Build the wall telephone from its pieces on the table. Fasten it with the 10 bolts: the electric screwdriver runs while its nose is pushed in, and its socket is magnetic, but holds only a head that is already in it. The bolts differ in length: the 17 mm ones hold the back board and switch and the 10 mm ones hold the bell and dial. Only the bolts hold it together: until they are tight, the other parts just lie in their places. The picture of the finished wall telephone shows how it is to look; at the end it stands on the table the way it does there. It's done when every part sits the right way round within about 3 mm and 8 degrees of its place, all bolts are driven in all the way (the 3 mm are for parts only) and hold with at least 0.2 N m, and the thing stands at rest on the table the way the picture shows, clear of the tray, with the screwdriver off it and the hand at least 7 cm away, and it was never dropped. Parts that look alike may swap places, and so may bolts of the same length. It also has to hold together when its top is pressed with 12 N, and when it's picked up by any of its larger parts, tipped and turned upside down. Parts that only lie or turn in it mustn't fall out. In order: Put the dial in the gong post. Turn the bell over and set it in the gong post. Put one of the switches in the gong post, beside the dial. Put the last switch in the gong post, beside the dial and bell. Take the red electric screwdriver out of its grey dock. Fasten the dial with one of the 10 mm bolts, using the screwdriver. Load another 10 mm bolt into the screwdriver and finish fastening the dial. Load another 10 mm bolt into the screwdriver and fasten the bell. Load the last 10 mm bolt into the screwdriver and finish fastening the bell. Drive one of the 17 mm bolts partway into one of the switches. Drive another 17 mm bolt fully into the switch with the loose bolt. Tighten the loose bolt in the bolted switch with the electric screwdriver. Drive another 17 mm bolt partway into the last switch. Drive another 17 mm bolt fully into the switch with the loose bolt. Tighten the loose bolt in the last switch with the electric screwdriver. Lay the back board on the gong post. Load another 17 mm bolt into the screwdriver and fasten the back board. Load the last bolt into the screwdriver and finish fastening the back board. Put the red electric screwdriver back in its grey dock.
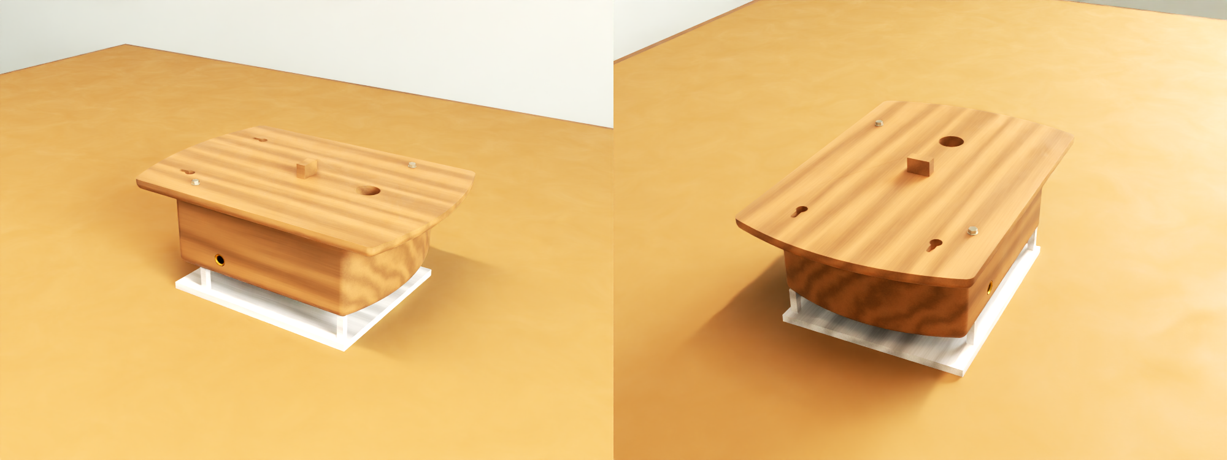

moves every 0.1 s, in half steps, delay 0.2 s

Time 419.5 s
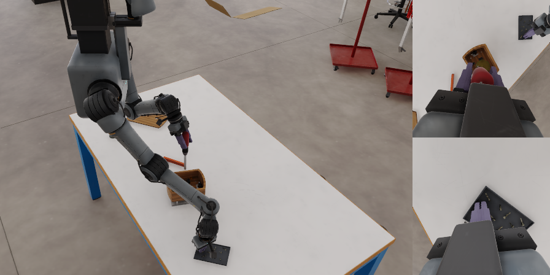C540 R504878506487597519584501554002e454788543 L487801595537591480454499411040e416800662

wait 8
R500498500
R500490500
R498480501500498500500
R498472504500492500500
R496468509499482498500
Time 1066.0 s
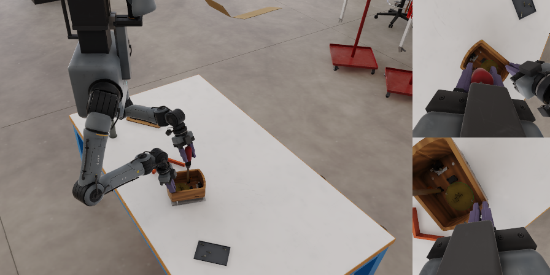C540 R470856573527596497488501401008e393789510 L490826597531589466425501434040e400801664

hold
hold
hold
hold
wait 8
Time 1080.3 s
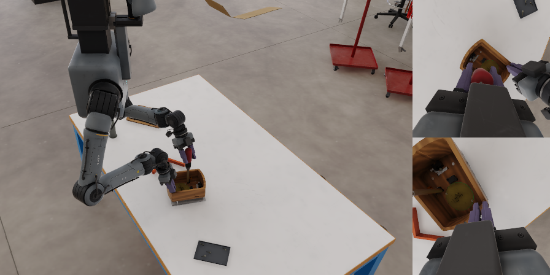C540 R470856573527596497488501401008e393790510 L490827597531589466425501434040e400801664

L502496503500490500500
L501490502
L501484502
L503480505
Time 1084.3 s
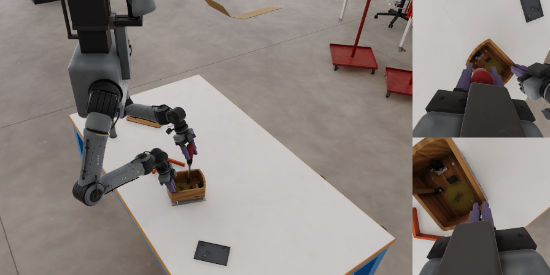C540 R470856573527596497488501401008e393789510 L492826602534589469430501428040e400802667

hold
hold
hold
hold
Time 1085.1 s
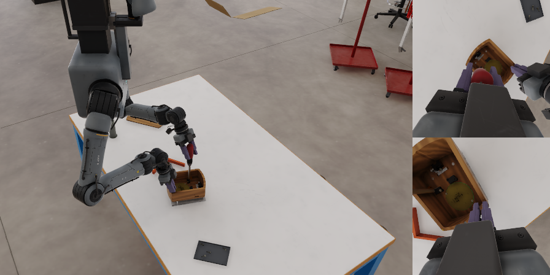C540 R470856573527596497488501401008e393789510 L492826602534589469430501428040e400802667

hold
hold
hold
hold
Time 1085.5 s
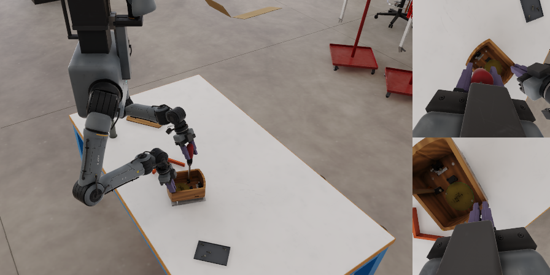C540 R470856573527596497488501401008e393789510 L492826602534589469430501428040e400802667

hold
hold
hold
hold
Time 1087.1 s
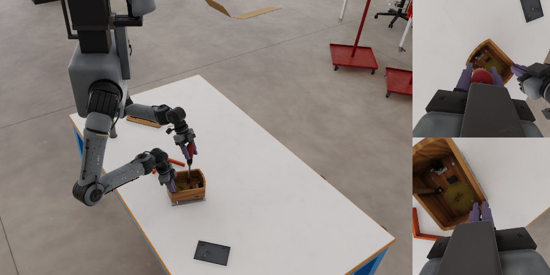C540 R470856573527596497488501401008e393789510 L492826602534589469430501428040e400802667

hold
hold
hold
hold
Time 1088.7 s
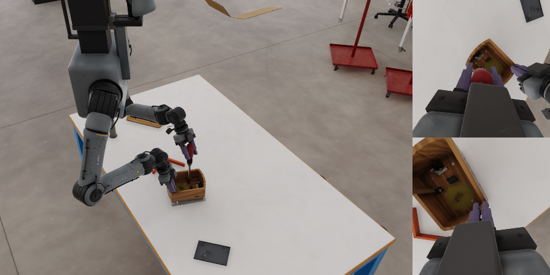C540 R470856573527596497488501401008e393789510 L491826602534589469430501428040e400802668

L504500500
L504500502
L498496504
L498496501
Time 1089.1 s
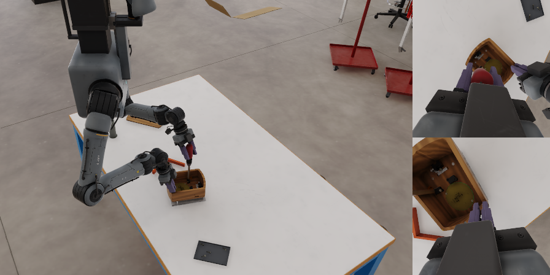C540 R470856573527596497488501401008e393790510 L491826602534589469430501428040e400802668

L500496496
L502496499
L502496503
L497496502
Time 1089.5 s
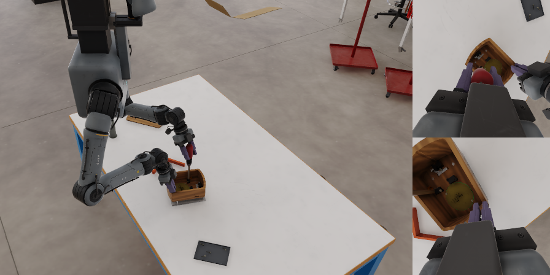C540 R470856573527596497488501401008e393789510 L491826602534589469430502428040e401802669

L495494499
L499494498
L503498498
L501500502
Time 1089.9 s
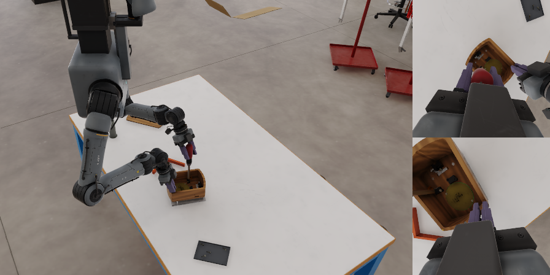C540 R470856573527596497488501401008e393789510 L491826602534589469430502428040e401802669

L495500507
L497500502
L500502496
L503502498
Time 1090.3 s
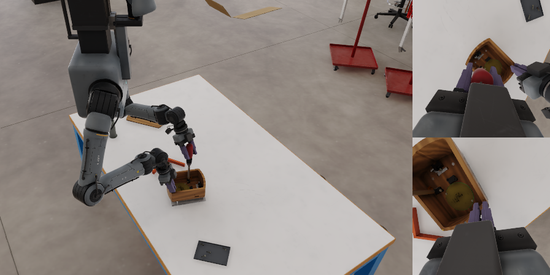C540 R470856573527596497488501401008e393789510 L491826602534589469430501428040e400802668

L503502505
L498502504
L493500500
L499498498
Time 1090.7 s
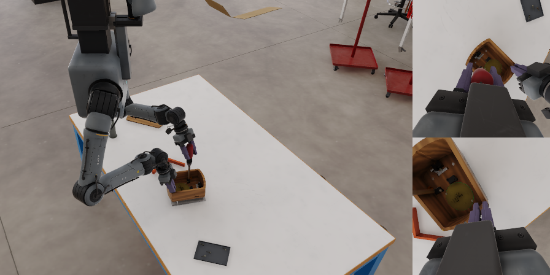C540 R470856573527596497488501401008e393790510 L491826602534589469430501428040e400802668

L505498497
L502498499
L497496502
hold
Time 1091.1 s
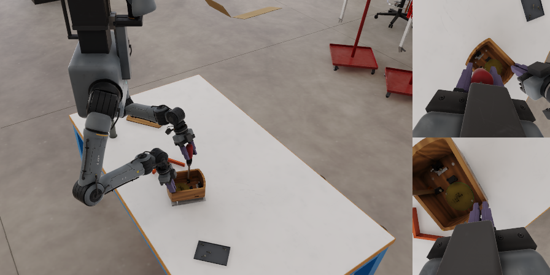C540 R470856573527596497488501401008e393789510 L491826602533589469431501428040e401802668

hold
hold
hold
hold
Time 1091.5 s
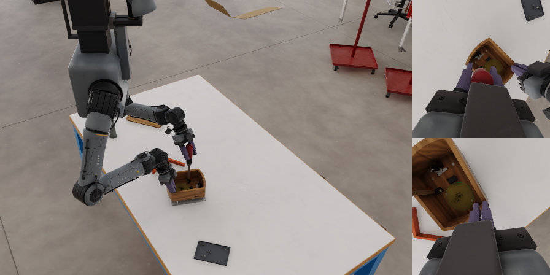C540 R470856573527596497488501401008e393789510 L491826602534589469431501428040e400802669

hold
hold
hold
hold
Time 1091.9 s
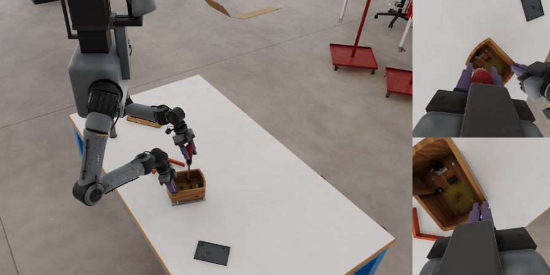C540 R470856573527596497488501401008e393789510 L491826602534589469431501428040e400802669

hold
hold
hold
hold
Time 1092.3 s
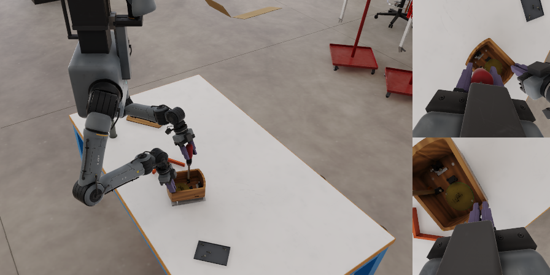C540 R470856573527596497488501401008e393789510 L491826602534589469430502428040e400802668

hold
hold
hold
hold
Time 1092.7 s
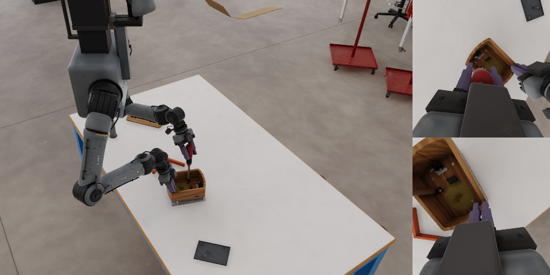C540 R470856573527596497488501401008e393789510 L491826602534589469430501428040e400802668

hold
hold
L500498500
hold
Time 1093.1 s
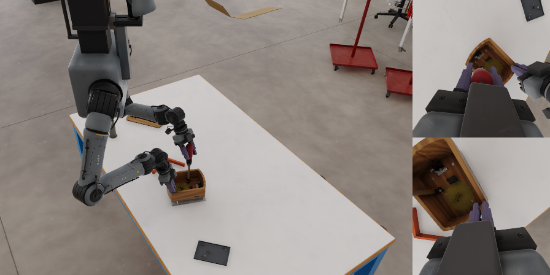C540 R470856573527596497488501401008e393789510 L491826602534589469430501428040e400802669

L500500500
hold
hold
hold
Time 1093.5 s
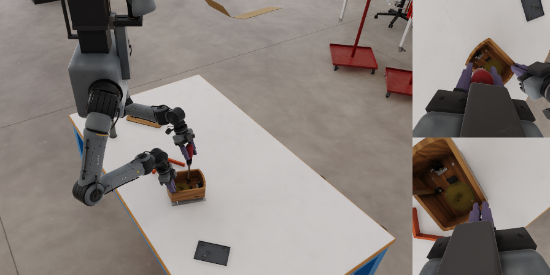C540 R470856573527596497488501401008e393789510 L491826602534589469430501428040e400802668

hold
hold
hold
hold
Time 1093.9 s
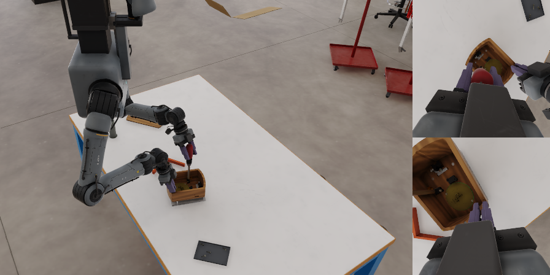C540 R470856573527596497488501401008e393789510 L491826602534589469430501428040e400802668

hold
hold
hold
hold
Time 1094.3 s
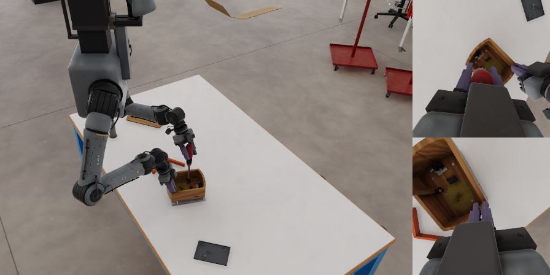C540 R470856573527596497488501401008e393789510 L491826602534589469431501428040e400802669

hold
hold
hold
hold
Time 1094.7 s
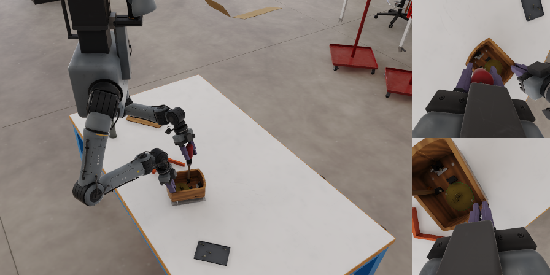C540 R470856573527596497488501401008e393789510 L491826602534589469430502428040e400802668

hold
hold
hold
hold
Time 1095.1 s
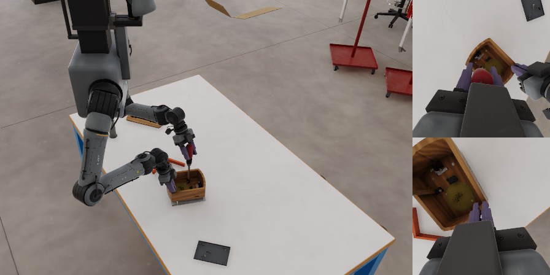C540 R470856573527596497488501401008e393789510 L491826602534589469431501428040e400802669

hold
hold
hold
hold
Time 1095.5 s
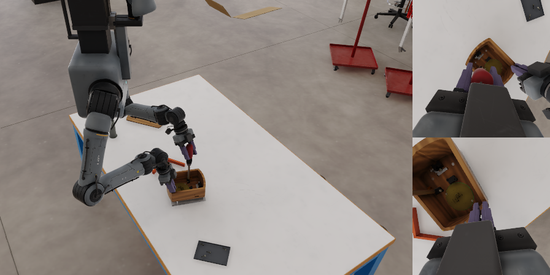C540 R470856573527596497488501401008e393789510 L491826602534589469430502428040e400802668

hold
hold
hold
hold
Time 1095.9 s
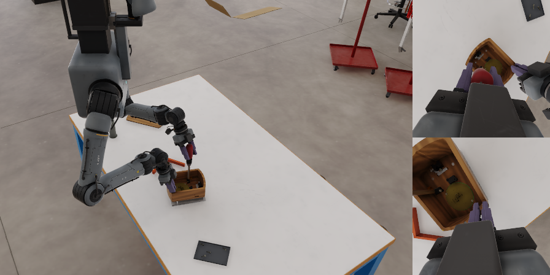C540 R470856573527596497488501401008e393789510 L491826602534589469431501428040e400802669

L500502500
hold
hold
hold
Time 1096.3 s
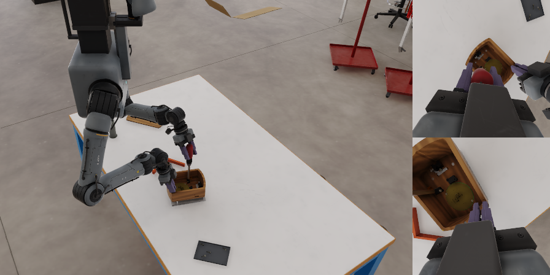C540 R470856573527596497488501401008e393789510 L491826602534589469430501428040e400802668

hold
hold
hold
hold
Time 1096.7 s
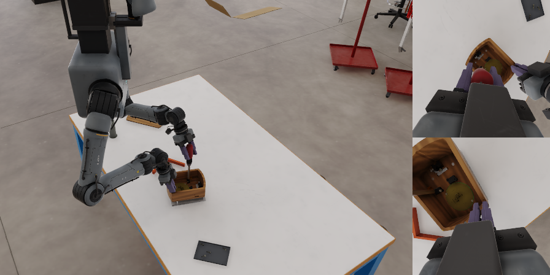C540 R470856573527596497488501401008e393789510 L491826602534589469431501428040e400802668

hold
hold
hold
hold
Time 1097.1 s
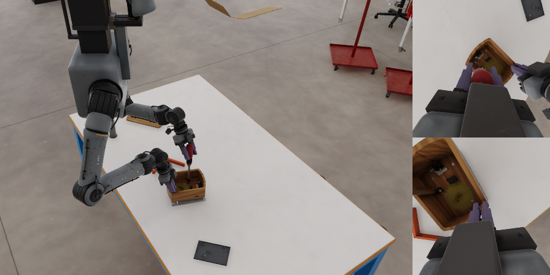C540 R470856573527596497488501401008e393789510 L491826602534589469431501428040e400802668

hold
hold
hold
hold
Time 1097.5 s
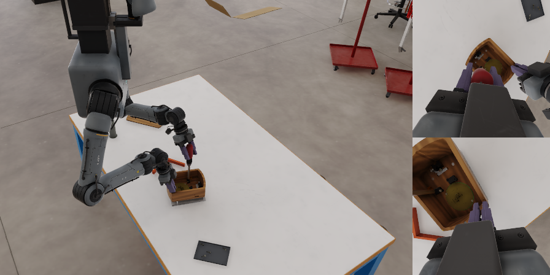C540 R470856573527596497488501401008e393789510 L491826602534589469430501428040e400802668

hold
hold
hold
hold
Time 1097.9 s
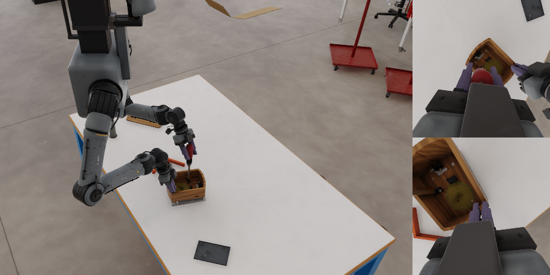C540 R470856573527596497488501401008e393789510 L491826602534589469430501428040e400802668

hold
hold
hold
hold
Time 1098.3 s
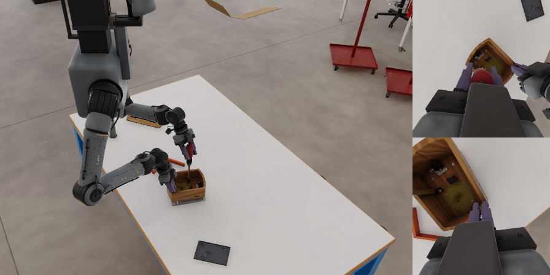C540 R470856573527596497488501401008e393789510 L491826602534589469430501428040e400802668

hold
hold
hold
hold
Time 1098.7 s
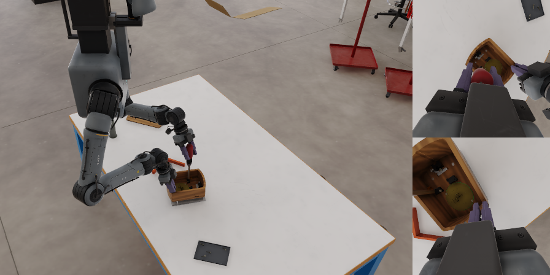C540 R470856573527596497488501401008e393789510 L491826602534589469431501428040e400802668

hold
hold
hold
hold
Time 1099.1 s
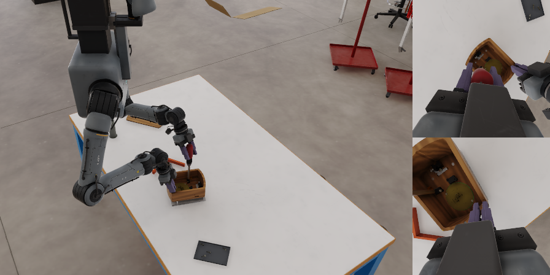C540 R470856573527596497488501401008e393789510 L491826602534589469431501428040e400802668

hold
hold
hold
hold
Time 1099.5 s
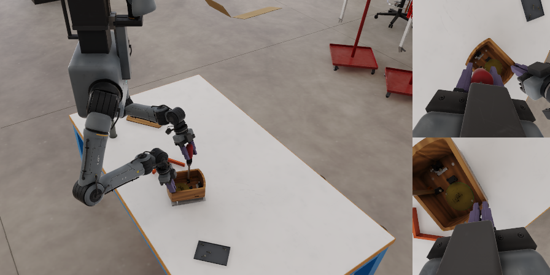C540 R470856573527596497488501401008e393789510 L491826602534589469430501428040e400802668

hold
hold
hold
hold
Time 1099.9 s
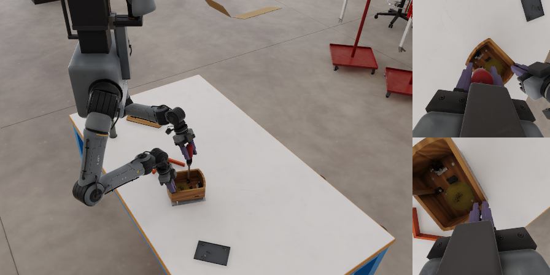C540 R470856573527596497488501401008e393789510 L491826602534589469430501428040e400802668

hold
hold
hold
hold
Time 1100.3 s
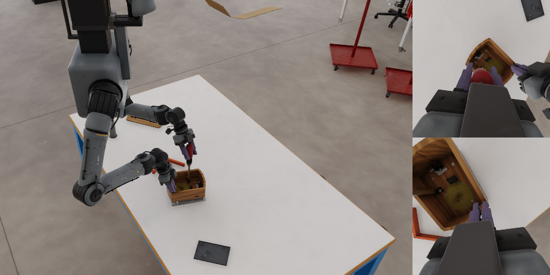C540 R470856573527596497488501401008e393789510 L491826602534589469430501428040e400802668

hold
hold
hold
hold
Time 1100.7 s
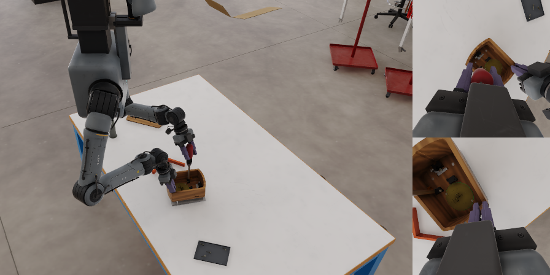C540 R470856573527596497488501401008e393789510 L491826602534589469431501428040e400802668

hold
hold
hold
hold
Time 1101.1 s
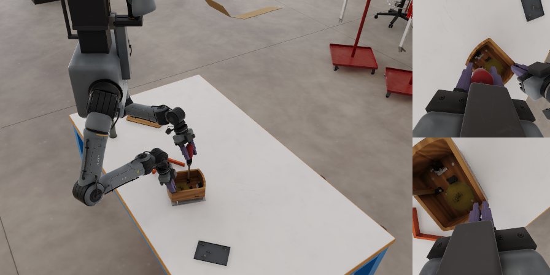C540 R470856573527596497488501401008e393789510 L491826602534589469430501428040e400802668

hold
hold
hold
hold
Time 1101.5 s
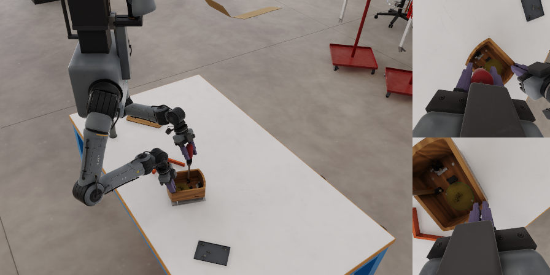C540 R470856573527596497488501401008e393789510 L491826602534589469430501428040e400802668

hold
hold
hold
hold
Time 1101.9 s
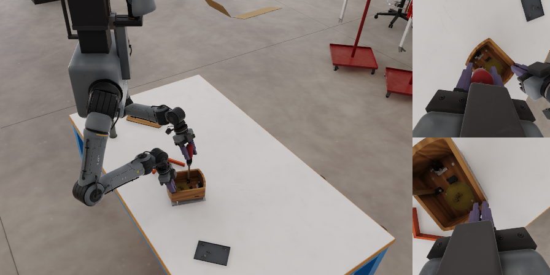C540 R470856573527596497488501401008e393789510 L491826602534589469430501428040e400802668

hold
hold
hold
hold
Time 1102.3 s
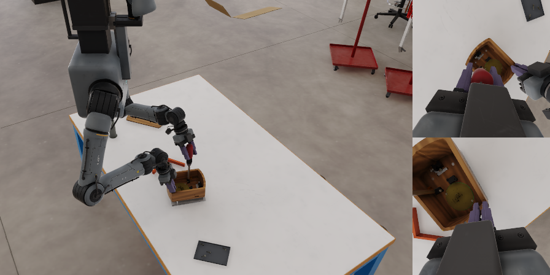C540 R470856573527596497488501401008e393789510 L491826602534589469431501428040e400802668

hold
L501502502
L501504502
L499506503
